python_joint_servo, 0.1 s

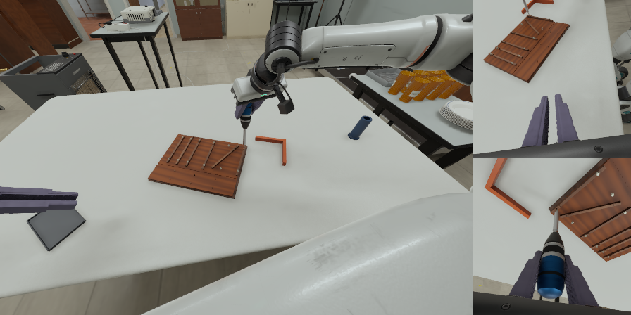R joints 111 49 -106 111 -106 68 -117, 561 -205 182, 54 4 -84, -7 100 0, 38. L joints 31 73 -25 100 115 -80 110, 433 295 134, 11 -66 -74, -99 -7 -8, 12. Torso joints 287. Base. Head -20 50. Camera 143 -26 492, 60 -22 -77, -34 -94 0
right.servo_j([1.931, 0.858, -1.856, 1.945, -1.858, 1.185, -2.044])
right.gripper.move(0.038)
left.servo_j([0.547, 1.279, -0.430, 1.754, 2.003, -1.403, 1.915])
left.gripper.move(0.012)
torso.move(0.287)
base.move(0.000, 0.000, 0.000)
head.move(-0.348, 0.874)

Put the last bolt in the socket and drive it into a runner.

right.servo_j([1.931, 0.860, -1.856, 1.947, -1.859, 1.185, -2.044])
right.gripper.move(0.027)
left.servo_j([0.546, 1.280, -0.429, 1.755, 2.004, -1.402, 1.914])
